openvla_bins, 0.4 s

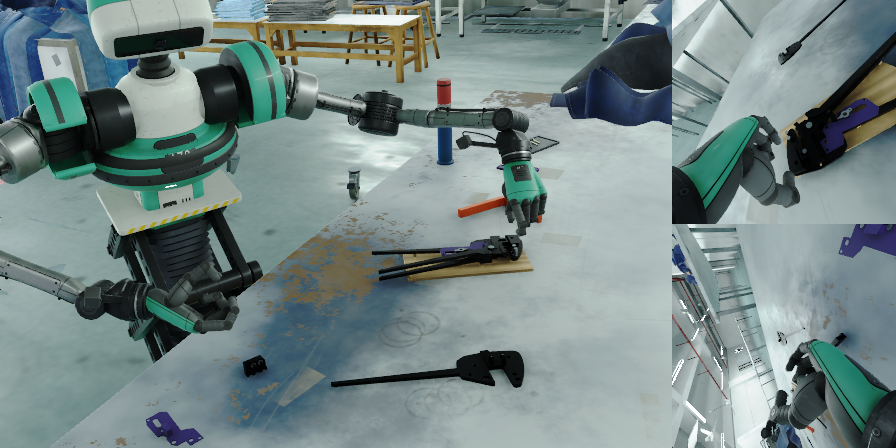R -166 95 1130, 83 -56 3, 56 82 -15, 18, tips 17 24 106, 17 71 107, 6 44 74, -10 40 66, -22 39 59. L 365 13 1455, 10 89 45, -4 -45 89, 28, tips 16 -17 107, 16 -76 107, 6 -43 69, -10 -41 61, -21 -39 55. Base. Camera 720, -9 -90 -43

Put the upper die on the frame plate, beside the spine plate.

128 128 128 128 128 128 48 128 128 128 128 128 128 128 128 128 128 128 128 128 128 128 128 122 125 128 128 128 73 128 128 128 128 128 128 128 128 130 128 128 130 128 128 130 128 128 128
